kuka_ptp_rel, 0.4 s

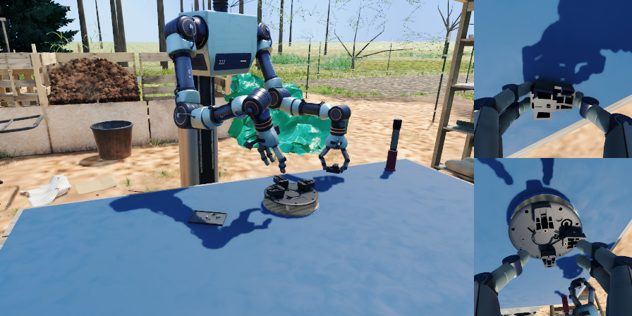R joints 15 12 95 35 -104 -150, 509 -220 916, 8 37 -93, -93 37 7, 62, tips 0 -40 145, 12 39 146, -12 39 146. L joints 23 -6 67 -3 -91 28, 540 178 801, -1 -3 -100, -90 -43 2, 50, tips 0 34 145, 12 -34 146, -12 -34 146. Torso joints 796. Base. Camera 1095 -1095 1289, -62 72 -32, 76 65 0

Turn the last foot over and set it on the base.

R: PTP_REL {A1 -0.18, A2 1.17, A3 -1.31, A4 22.53, A5 3.40, A6 9.27}
R: GRIP(63.4)
L: PTP_REL {A1 -0.77, A2 0.78, A3 -0.54, A4 18.43, A5 -1.81, A6 15.05}
L: GRIP(35.9)
